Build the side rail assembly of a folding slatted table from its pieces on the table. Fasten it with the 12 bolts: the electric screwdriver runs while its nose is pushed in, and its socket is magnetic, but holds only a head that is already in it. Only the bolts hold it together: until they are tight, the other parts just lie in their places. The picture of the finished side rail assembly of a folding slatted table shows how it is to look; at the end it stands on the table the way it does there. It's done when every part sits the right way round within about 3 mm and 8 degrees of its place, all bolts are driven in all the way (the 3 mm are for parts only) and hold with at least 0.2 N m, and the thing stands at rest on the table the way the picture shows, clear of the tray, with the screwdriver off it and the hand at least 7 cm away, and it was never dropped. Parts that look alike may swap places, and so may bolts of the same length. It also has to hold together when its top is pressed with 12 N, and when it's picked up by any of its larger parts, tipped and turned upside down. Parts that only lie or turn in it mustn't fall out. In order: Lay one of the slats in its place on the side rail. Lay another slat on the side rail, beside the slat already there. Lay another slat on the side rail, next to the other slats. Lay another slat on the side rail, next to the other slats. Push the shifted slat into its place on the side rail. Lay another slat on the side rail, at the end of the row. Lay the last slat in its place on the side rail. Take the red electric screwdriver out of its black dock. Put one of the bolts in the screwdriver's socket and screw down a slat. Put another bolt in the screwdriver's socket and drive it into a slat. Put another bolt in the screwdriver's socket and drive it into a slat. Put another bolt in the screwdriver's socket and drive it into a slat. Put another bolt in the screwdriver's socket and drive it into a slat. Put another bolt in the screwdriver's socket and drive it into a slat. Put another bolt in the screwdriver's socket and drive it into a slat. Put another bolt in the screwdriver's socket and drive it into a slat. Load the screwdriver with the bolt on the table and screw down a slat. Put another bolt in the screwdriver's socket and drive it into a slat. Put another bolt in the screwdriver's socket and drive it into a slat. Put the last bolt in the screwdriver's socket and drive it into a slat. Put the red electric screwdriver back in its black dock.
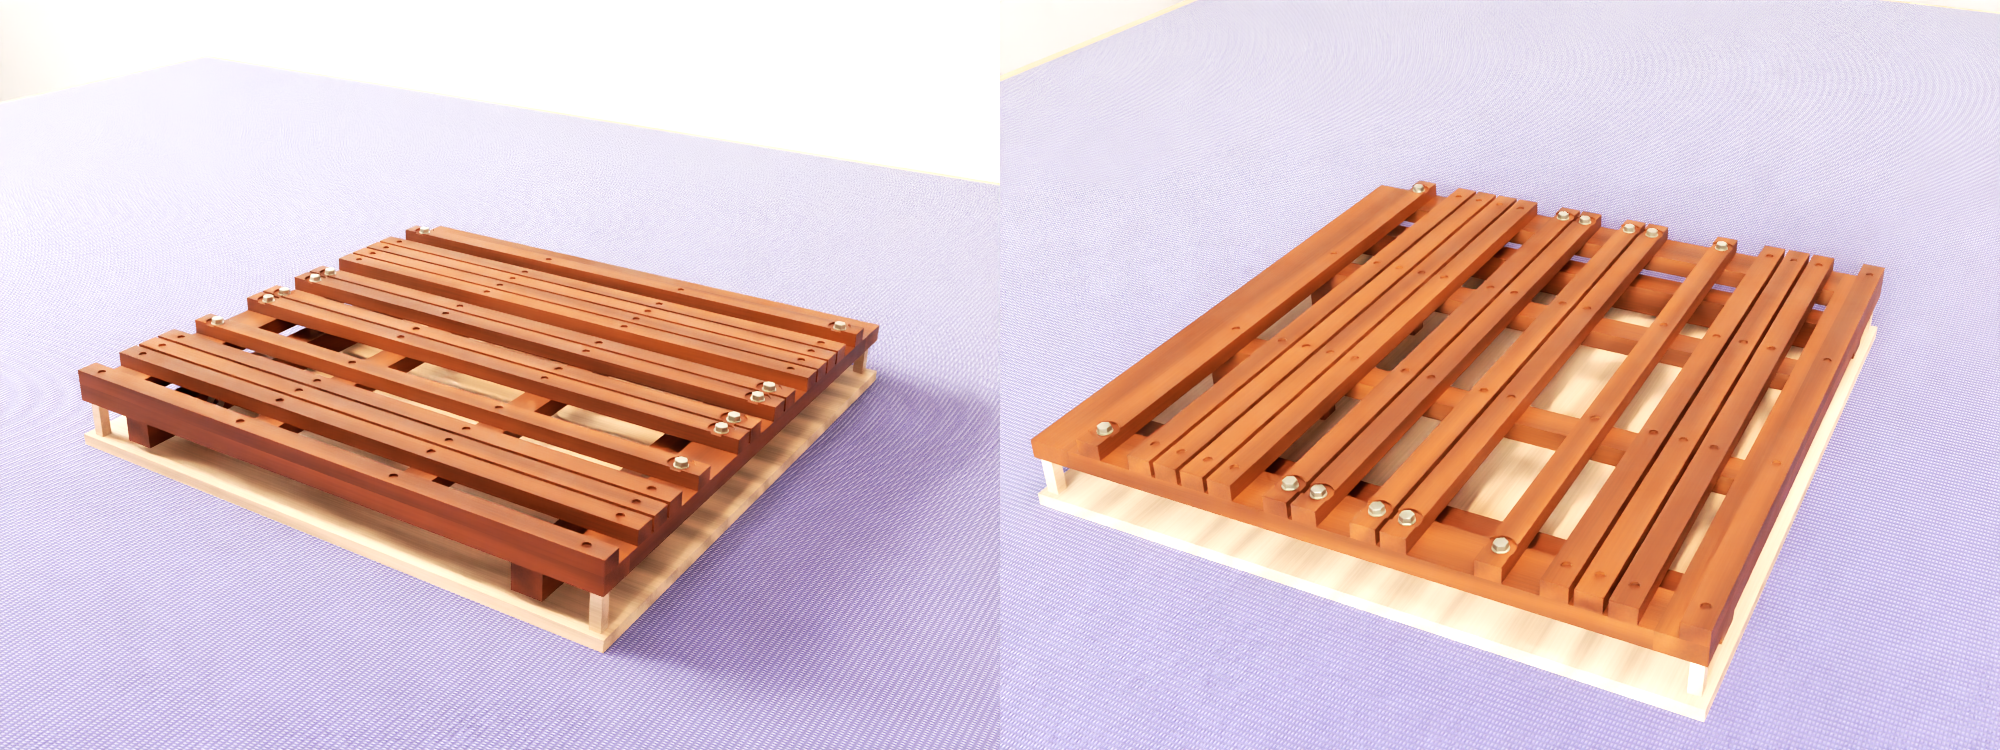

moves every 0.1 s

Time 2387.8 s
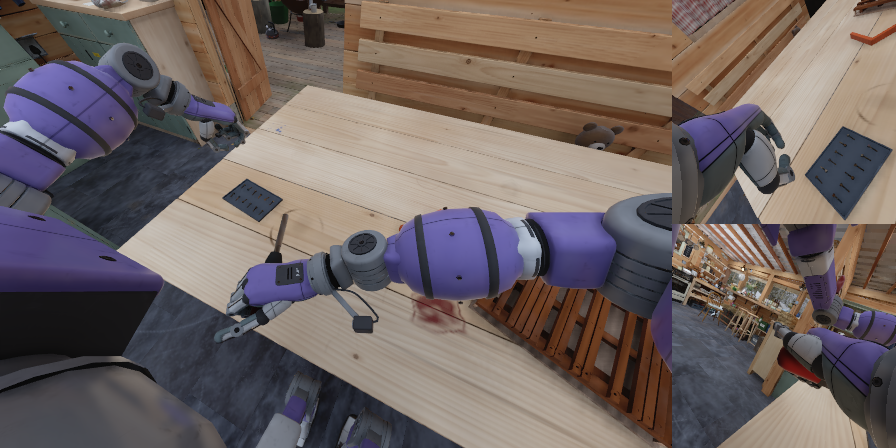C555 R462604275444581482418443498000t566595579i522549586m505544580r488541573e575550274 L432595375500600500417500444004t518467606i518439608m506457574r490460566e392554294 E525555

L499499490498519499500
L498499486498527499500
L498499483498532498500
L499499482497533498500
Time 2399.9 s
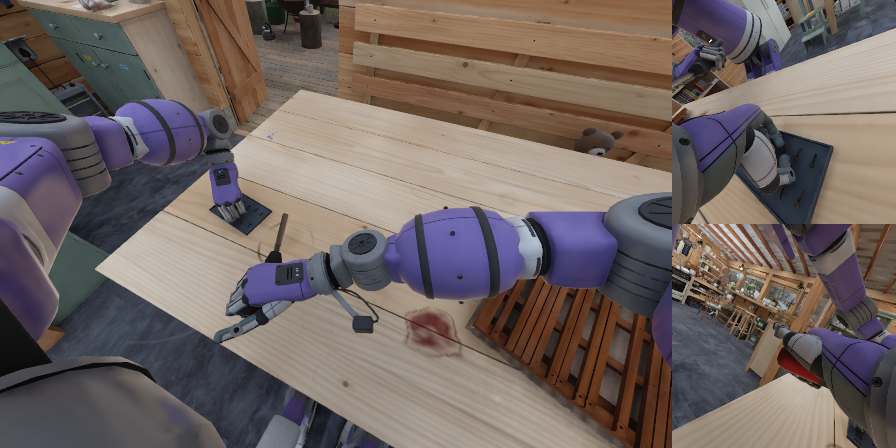C556 R468601271444581481418443497000t566595579i522549586m505544580r488541573e580548272 L433625343500600498470502596005t518467606i518438607m506457574r490460566e413548306 E525555

L500503500i499500501
Lt499501501
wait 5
Lt500498501i500502501
Lt500498500i500501500r500500499
Lt500496499i500504499m500500498r500500497
Lt501494498i501505498m500500497
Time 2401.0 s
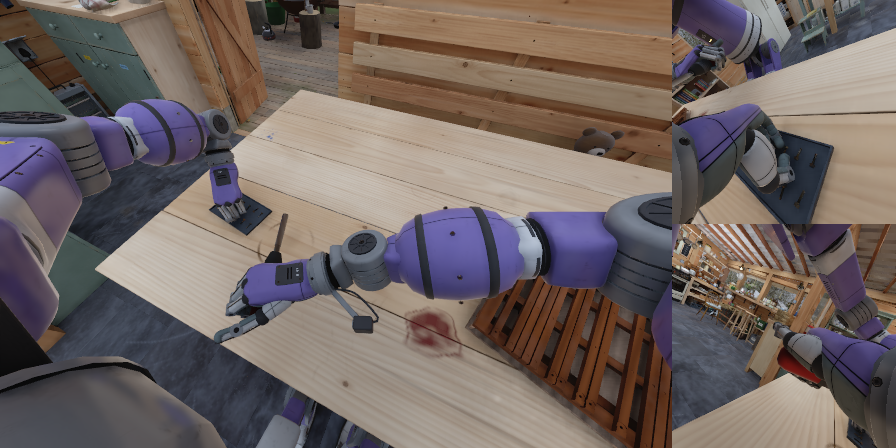C556 R468601271444581481418443497000t566595579i522549586m505544580r488541573e580548272 L433625343500600498471502596002t518465605i518440607m506457573r490460565e413548306 E525555

Lm500500497r500500497
Lt500497499m500500497r500500497
Lt500498499i500503499m500500497
Li500503500m500500497r500500497
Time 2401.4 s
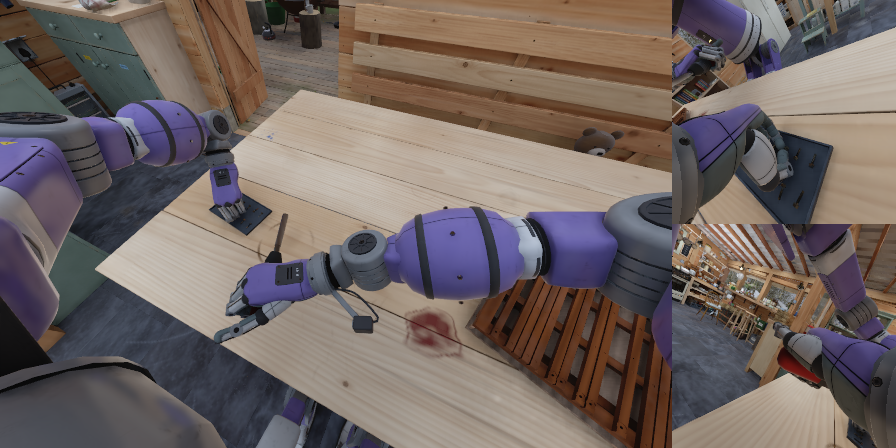C556 R468601271444581481418443497000t566595579i522549586m505544580r488541573e580548272 L433626342500600498471502596000t518460604i519444605m506457569r490460561e413548306 E525555

Lt500498499m500500497r500499497
Lt500498500i500502501m500500497
Li500502500m500500497r500499497
Lt500497500i500503500
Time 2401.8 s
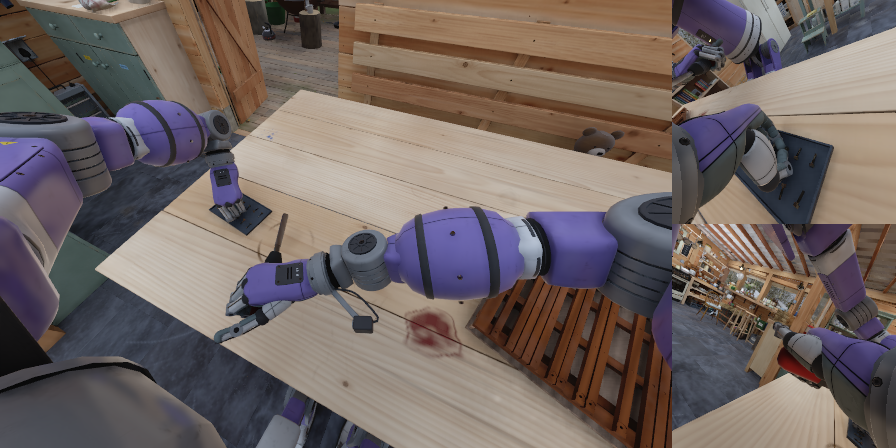C556 R468601271444581481418443497000t566595579i522549586m505544580r488541573e580548272 L433626342500600498471502596000t518460604i519445605m506457565r490459558e413548306 E525555

Lt500497499m500499498r500499498
hold
Lt500496498i501504499m500499499r500499499
Lm500499499r500499499
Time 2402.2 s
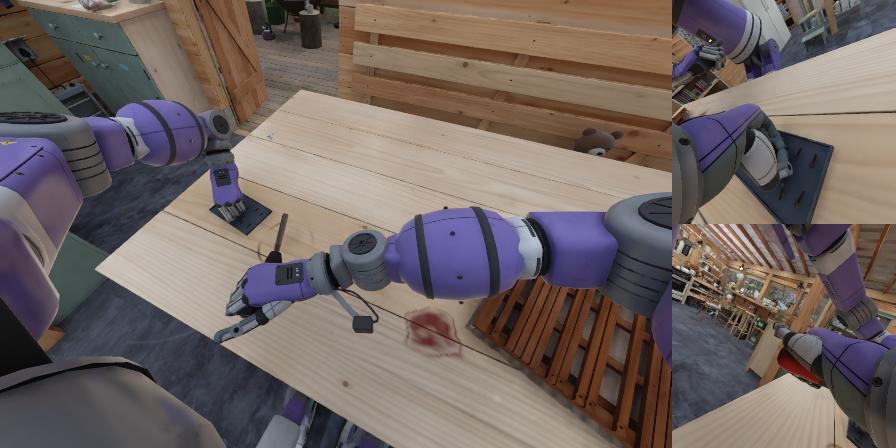C556 R468601271444581481418443497000t566595579i522549586m505544580r488541573e580548272 L433626342500600498471502596000t518460604i519446606m506456563r490458556e413548306 E525555

hold
hold
hold
hold
L499500500t500496499
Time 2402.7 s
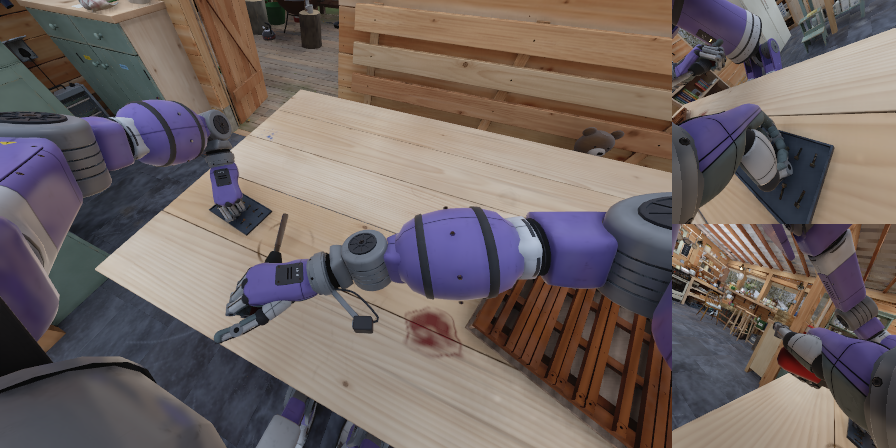C556 R468601271444581481418443497000t566595579i522549586m505544580r488541573e580548272 L433626343500600498470502596000t518459604i520446606m506455563r490457555e413548306 E525555

L499498500
L499496500
L500494500i500505498
L500493500t500496498
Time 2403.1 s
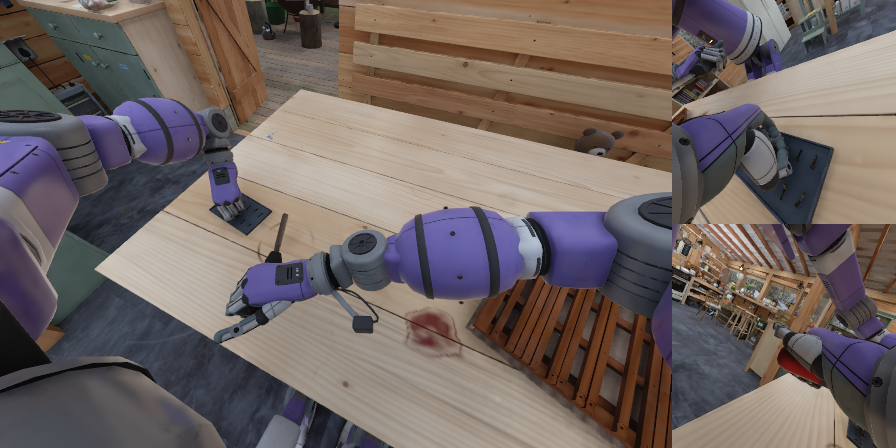C556 R468601271444581481418443497000t566595579i522549586m505544580r488541573e580548272 L433624342500600498470502595000t518459605i519446607m506455563r490457555e412547305 E525555

L500492500t501496498
hold
L500498500
hold
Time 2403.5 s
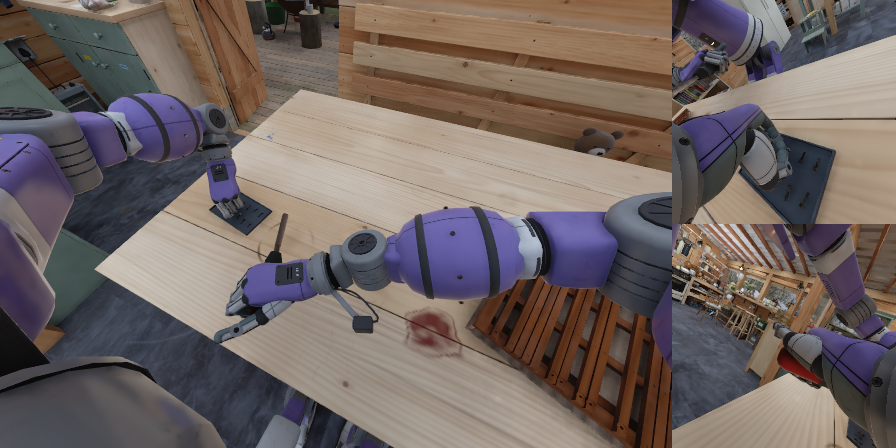C556 R468601271444581481418443497000t566595579i522549586m505544580r488541573e580548272 L433622343500600498470502596000t518459605i519446607m506455562r490457555e412546305 E525555

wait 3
Li501505497
hold
hold
L500498500
L500491500
L501483500
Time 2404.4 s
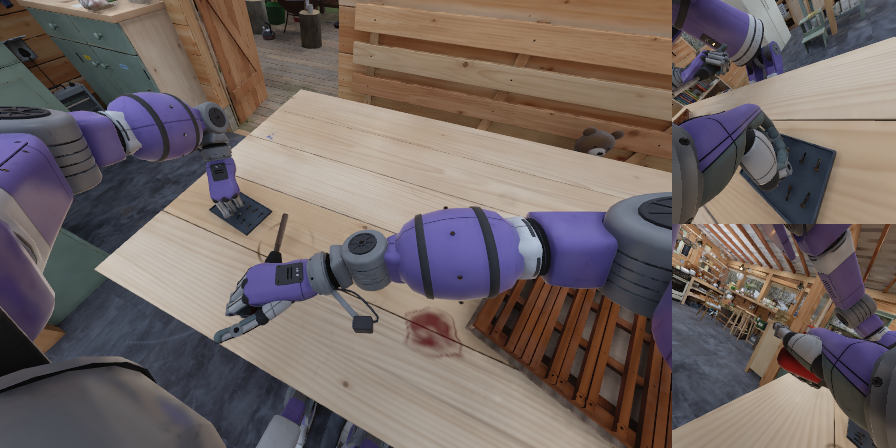C556 R468601271444581481418443497000t566595579i522549586m505544580r488541573e580548272 L433620342500600498470502596000t518459605i519446607m506455562r490457555e411545305 E525555

L505474500500497500500
L510469500500494501500
L517472498500489503500
L523480497499485503500
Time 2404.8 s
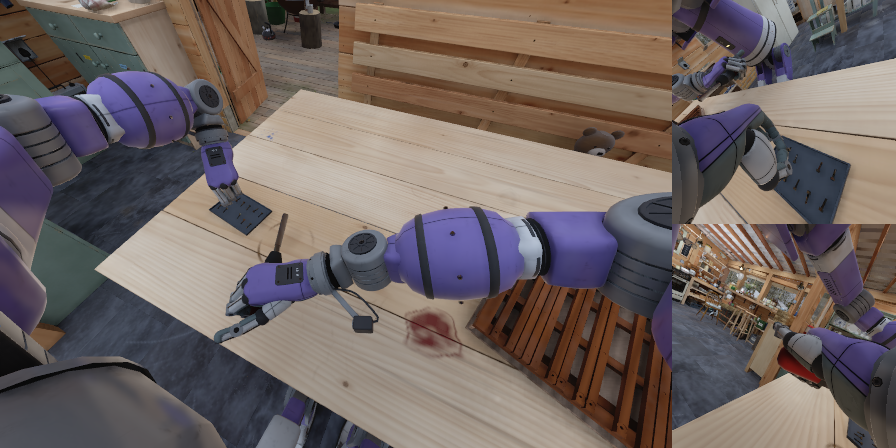C556 R468601271444581481418443497000t566595579i522549586m505544580r488541573e580548272 L437609342498600498462501593000t518459605i519446607m506455562r490457555e408541303 E525555

L525485496499483503500
L525486496500483504500
L527485496500482504500e496492498
L526486496500482503500
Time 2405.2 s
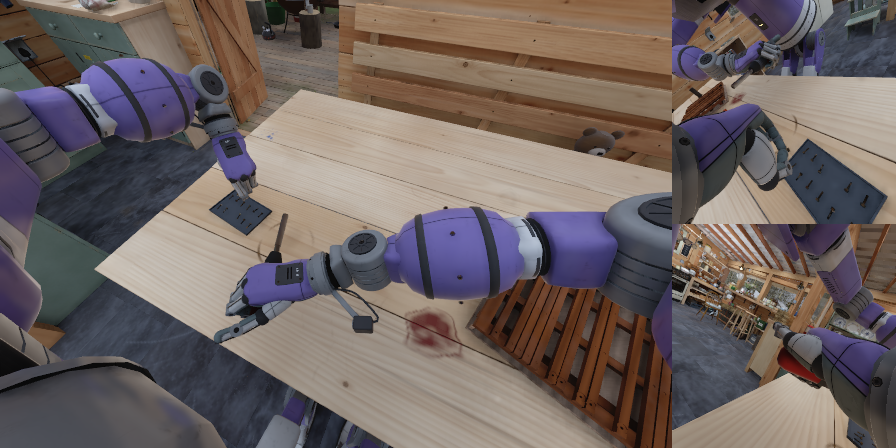C556 R468601271444581481418443497000t566595579i522549586m505544580r488541573e580548272 L448603341492600497440498580000t518459605i519446607m506455562r490457555e406539302 E525555

L525488496500483503500
L525488496501483504500
L524488496501484504500
L523487496501484503500
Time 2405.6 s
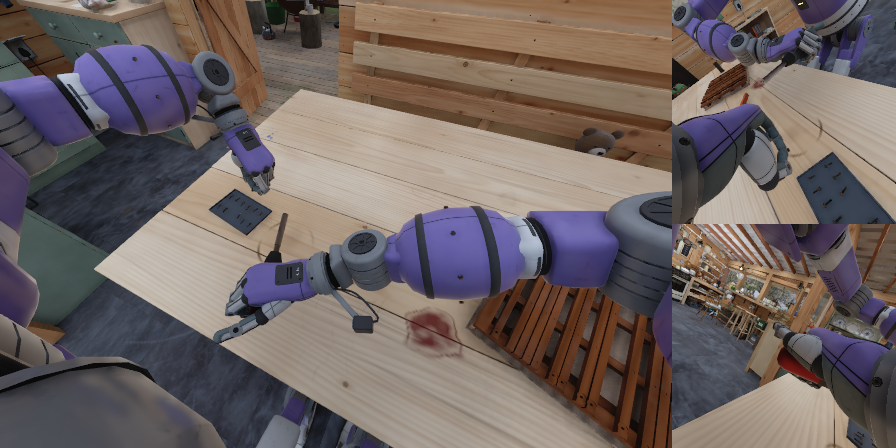C556 R468601271444581481418443497000t566595579i522549586m505544580r488541573e580547272 L458597339487599496423493563000t518459605i519446607m506455562r490457555e405537302 E525555

L524487497501484503500
L523488497502484503500
L523488497502485504500
L523488497502485504500
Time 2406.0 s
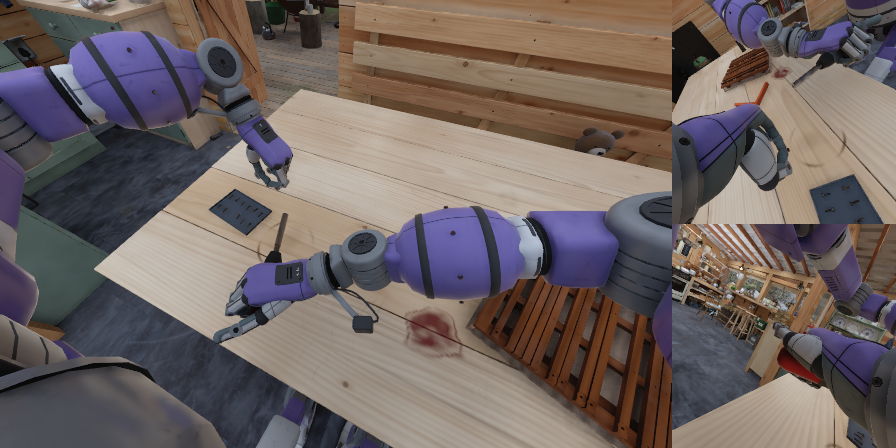C556 R468601271444581481418443497000t566595579i522549586m505544580r488541573e580548272 L468592338483598495411486543000t518459605i519446607m506455562r490457555e405535302 E525555

L524488497502485503500t501496498
L523489496502485503500
L521489497502486503500e504493504
L519490498502487503500
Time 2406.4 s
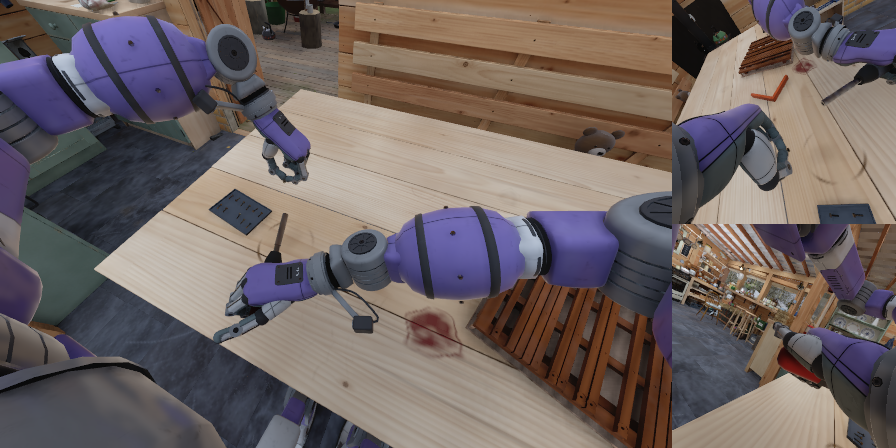C556 R468601271444581481418443497000t566595579i522549586m505544580r488541573e580547272 L477587337479598494405481523000t518459605i519446607m506455562r490457555e407534304 E525555

L516492498502489503500
L512494497502492502500
L506496498
L502499499500499500500
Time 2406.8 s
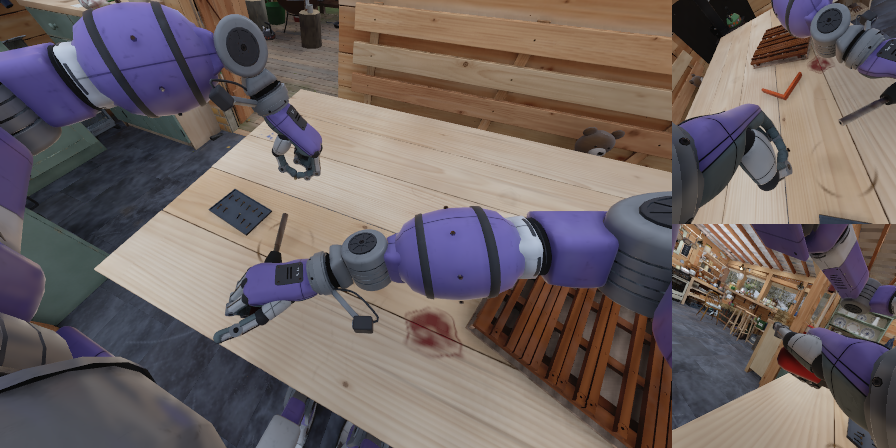C556 R468601271444581481418443497000t566595579i522549586m505544580r488541573e580548272 L482584336476597494403477511000t518459605i519446607m506455562r490457555e408532305 E525555

L500500500
hold
hold
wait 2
Li501505496
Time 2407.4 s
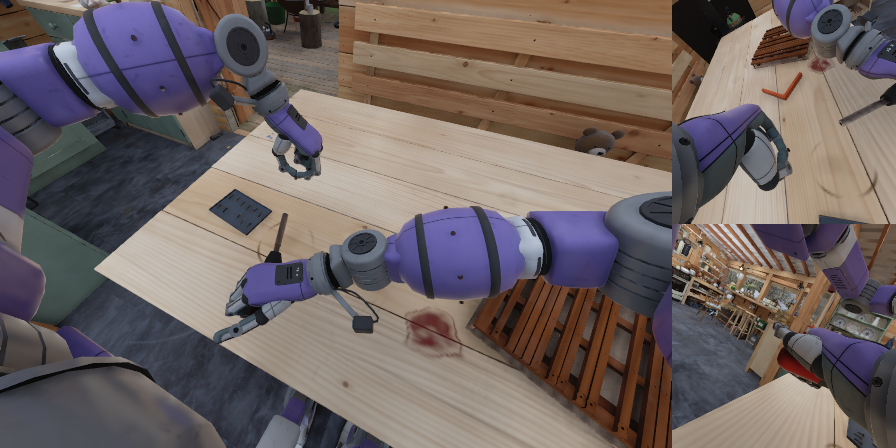C556 R468601271444581481418443497000t566595579i522549586m505544580r488541573e580548272 L482584336476597494403477511000t518459605i519446607m506455562r490457555e409532305 E525555

hold
hold
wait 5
Lt500496499
hold
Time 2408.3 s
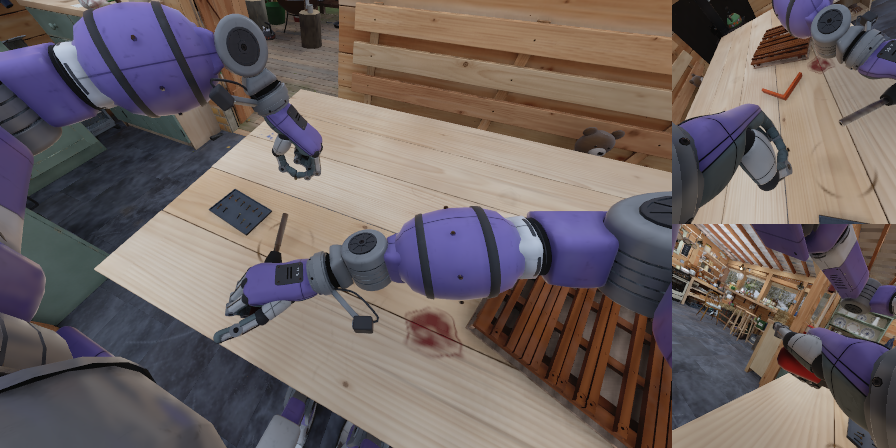C556 R468601271444581481418443497000t566595579i522549586m505544580r488541573e580548272 L482584336476597494403477511000t518459605i519446607m506455562r490457555e409532305 E525555

hold
Lt501497499
Li501506496
hold
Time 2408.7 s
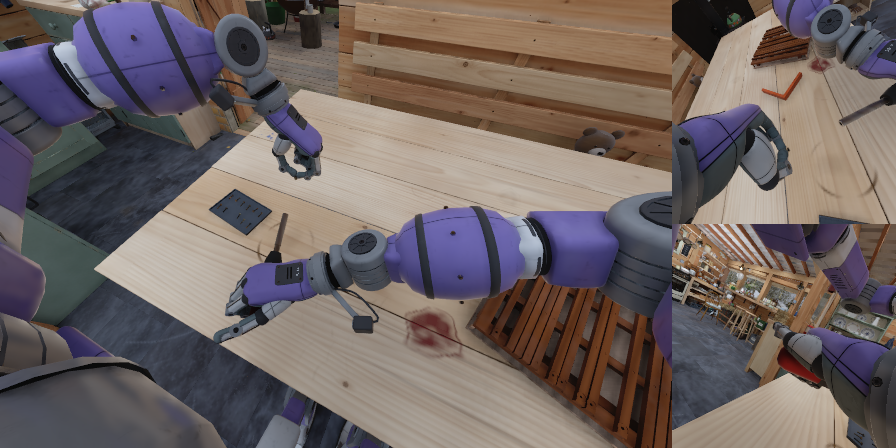C556 R468601271444581481418443497000t566595579i522549586m505544580r488541573e580548272 L482584336476597494403477511000t518459605i519446607m506455562r490457555e409532305 E525555

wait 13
Lt500497499
hold
hold
hold
hold
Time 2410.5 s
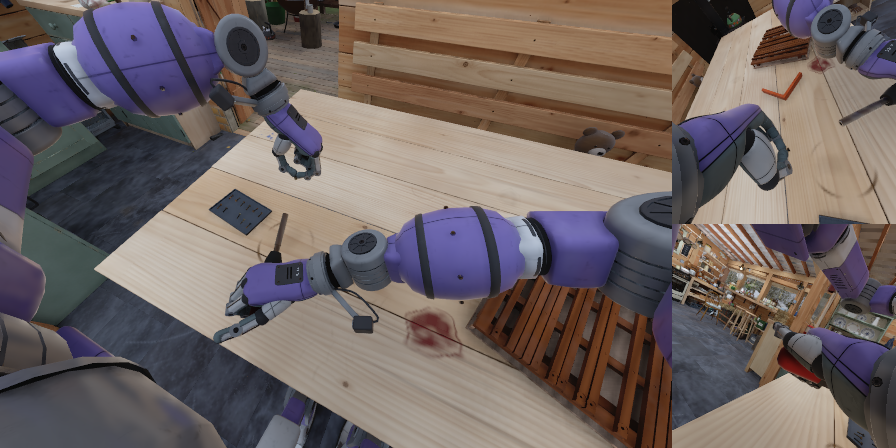C556 R468601271444581481418443497000t566595579i522549586m505544580r488541573e580548272 L482584336476597494403477511000t518459605i519446607m506455562r490457555e409532305 E525555

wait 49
Lt500498500
hold
hold
Lt500499500i501503498m500500501r500500501
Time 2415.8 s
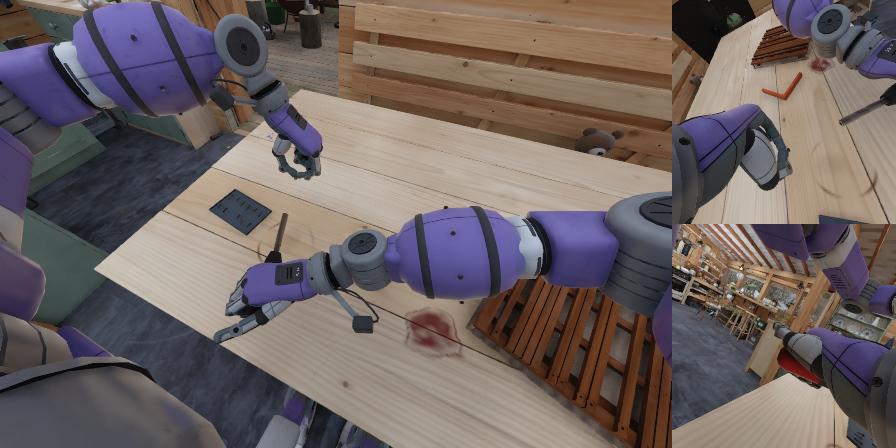C556 R468601271444581481418443497000t566595579i522549586m505544580r488541573e580548272 L482584336476597494403477511000t518459606i519446607m506455562r490457555e409532305 E525555

Lm500500503r500501502
Lm500501503r500501503
Lt500498499i501504497m500501503
Lt500497499i501505497m500500501
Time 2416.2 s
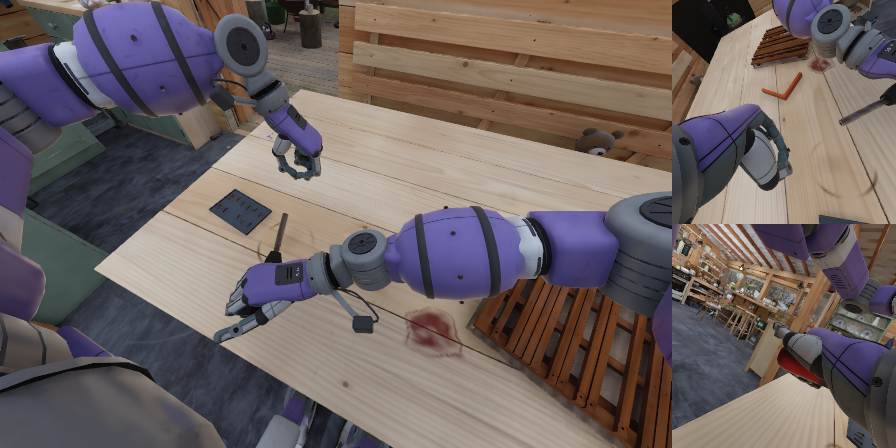C556 R468601271444581481418443497000t566595579i522549586m505544580r488541573e580548272 L482584336476597494403477511000t518459606i520446607m506456566r490458558e409532305 E525555

Lt500496498i501506496m500500499
Lt500495498m500499498r500499499
Lt500494497i500503499r500499498
Lm500499498
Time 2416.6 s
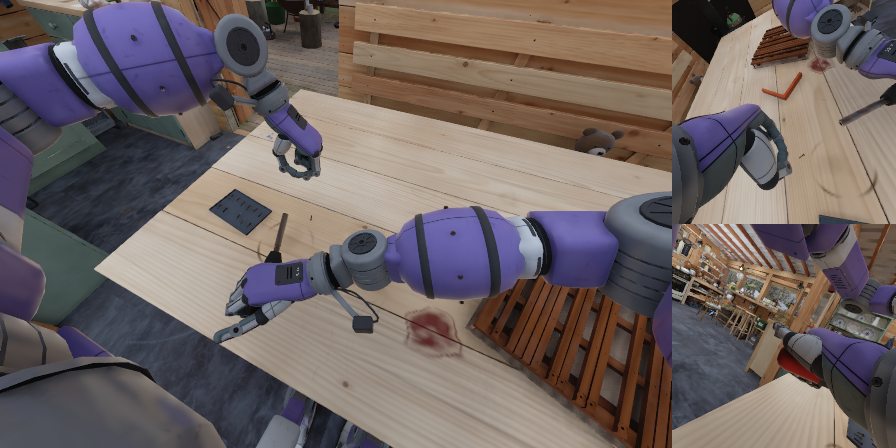C556 R468601271444581481418443497000t566595579i522549586m505544580r488541573e580548272 L482584336476597494403477511000t518458606i520448606m506455564r490457557e409532305 E525555

Li500504499
Lr500500499
hold
Lt501495497i501505498
hold
hold
Lt501494497
hold
hold
Li501505497
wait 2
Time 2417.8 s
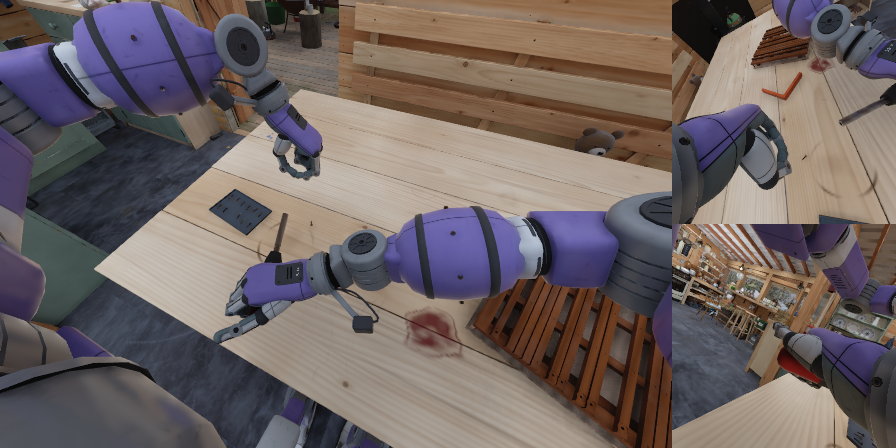C556 R468601271444581481418443497000t566595579i522549586m505544580r488541573e580548272 L482584336476597494403477511000t518458606i520448607m506455563r490457556e409532305 E525555

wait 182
L501501500501499499500
L502504500503493494500t500496497i500503498m500501502r500501502
L503510501505487489500t500500499i500499500m500502507r500501505
L505520501506482483500t500506500i499494501m500500508r500503507
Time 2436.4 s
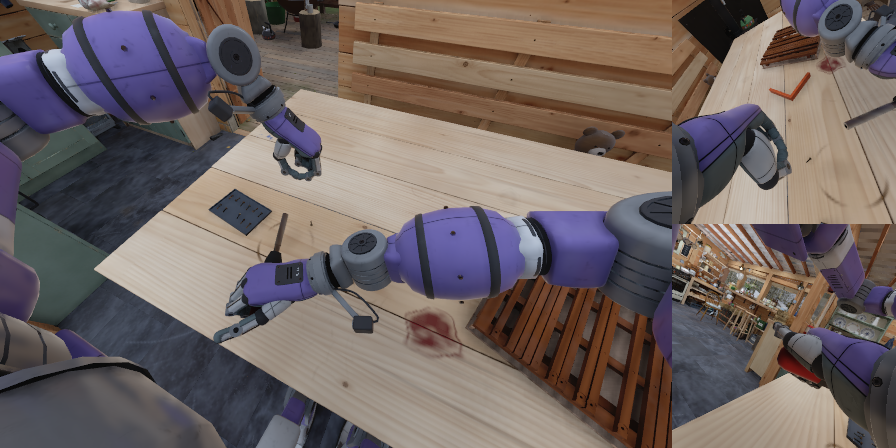C556 R468601271444581481418443497000t566595579i522549586m505544580r488541573e580548272 L483586336482598495402482504000t517458606i519448607m506455564r490458557e405533302 E525555

L506529501506480480500t500504500i499497501m500500507r500502507
L504535500505485485500t500505500i499495500m500500505r500501505
L501538500503493492500t500503500r500500503
Rm500500493 L501538500501498497500i500498500m500500502
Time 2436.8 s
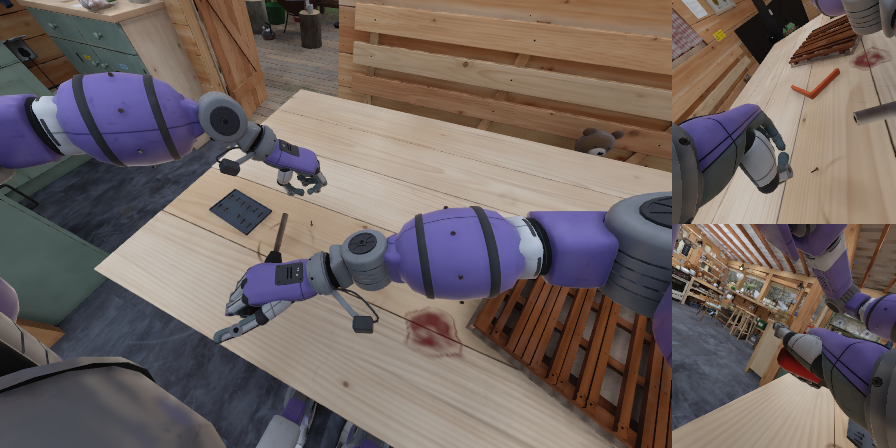C556 R468601271444581481418443497000t566595579i522549586m505544580r488541573e580548272 L486600337505600501402506480000t517464606i518442608m506457573r490460565e399537295 E525555

L501537500m500500501
L501531500
L500526499
L500515499e503502503
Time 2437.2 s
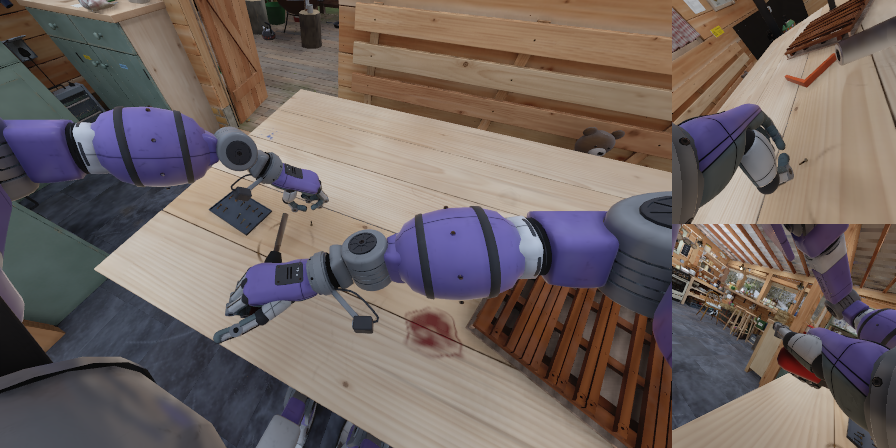C556 R468601271444581481418443497000t566595579i522549586m505544580r488541573e580547272 L486614337506600501402506480001t517465606i519441608m506457574r490460566e401541297 E525555

hold
L500500500
L500500500
hold
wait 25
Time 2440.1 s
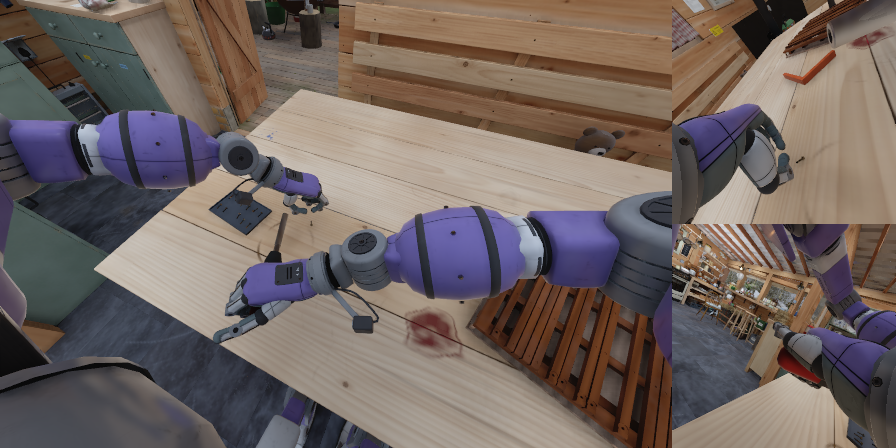C556 R468601271444581481418443497000t566595579i522549586m505544580r488541573e580547272 L486615336506600502402506480001t517465606i519441608m506457574r490460566e401541297 E525555

L500503499
L501509498
L501514497
L501516497
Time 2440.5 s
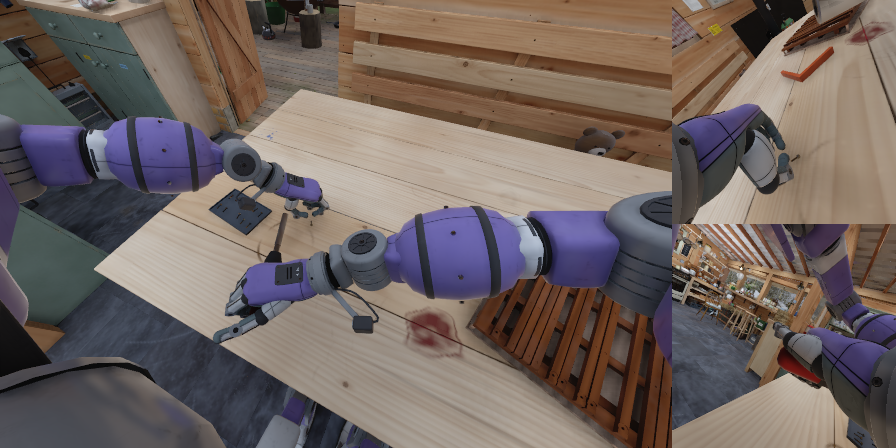C556 R468601271444581481418443497000t566595579i522549586m505544580r488541573e580547272 L487619336506600501402506480001t517465606i519441608m506457574r490460566e402542297 E525555

L501515497
L501512498
L500509500
L500507501
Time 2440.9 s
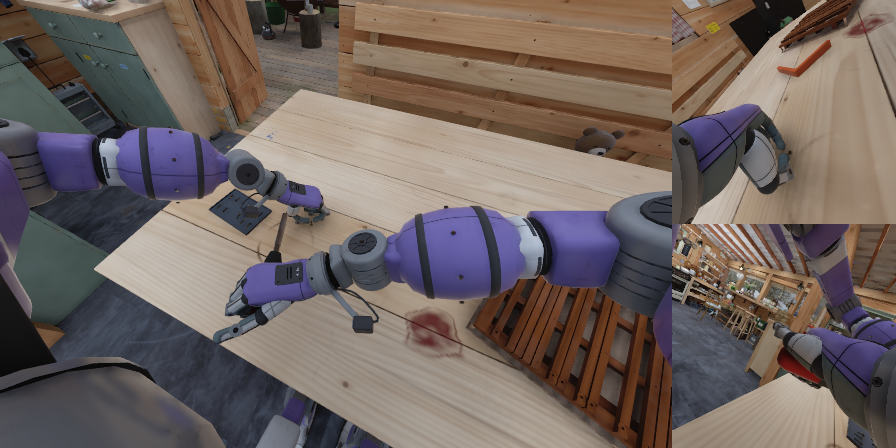C556 R468601271444581481418443497000t566595579i522549586m505544580r488541573e580547272 L487624335506600502402506480001t517465606i519441608m506457574r490460566e403544298 E525555

L500507500
L500507499
L500505500
hold
Lt500500501
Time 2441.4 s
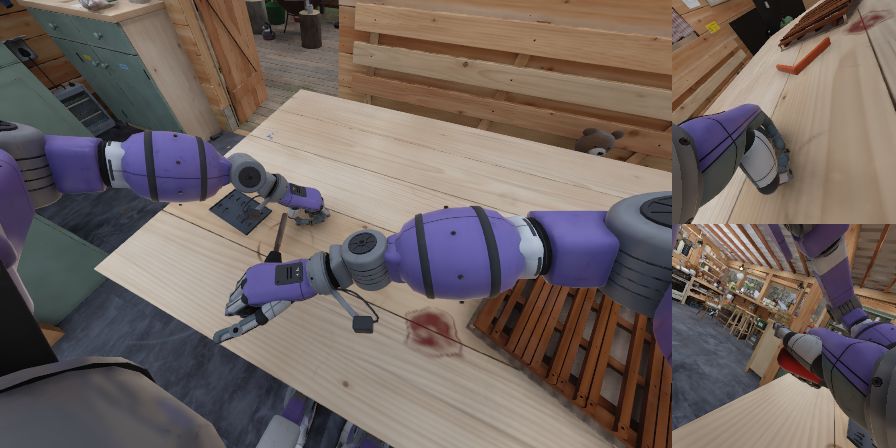C556 R468601271444581481418443497000t566595579i522549586m505544580r488541573e580547272 L487626335506600502402506480001t517465606i519442608m506457574r490460566e404545299 E525555

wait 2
Lt500500502
hold
Li499499501
hold
Lt500501501i500501500
Lt500498499i500503499m500500499r500500499
Lt501496498i501505498m500500497r500500497
Lt501494498i501506497
Lm500500497r500500497
